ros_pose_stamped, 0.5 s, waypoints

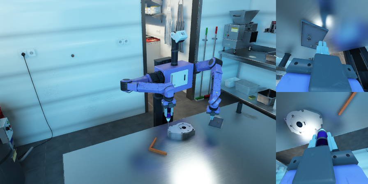R 396 -317 196, 0 0 -100, -24 -97 0, 35. L 472 72 66, -22 24 -94, -75 -67 1, 2. Base. Camera 1367 -1051 964, -81 41 -43, 47 88 -5
right_pose: {position: {x: 0.3959, y: -0.3170, z: 0.1958}, orientation: {x: -0.993, y: 0.120, z: 0.001, w: 0.000}}
right_gripper: {position: 0.0350}
left_pose: {position: {x: 0.4719, y: 0.0724, z: 0.0664}, orientation: {x: -0.900, y: 0.403, z: 0.153, w: 0.064}}
left_gripper: {position: 0.0016}
base: {forward: 0.0000, left: 0.0000, turn_left: 0.000}

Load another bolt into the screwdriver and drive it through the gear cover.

right_pose: {position: {x: 0.3961, y: -0.3170, z: 0.1919}, orientation: {x: -0.993, y: 0.120, z: 0.002, w: 0.001}}
right_gripper: {position: 0.0250}
left_pose: {position: {x: 0.4666, y: 0.0298, z: 0.0746}, orientation: {x: -0.953, y: 0.011, z: 0.303, w: -0.003}}
left_gripper: {position: 0.0000}
base: {forward: 0.0000, left: 0.0000, turn_left: -0.001}
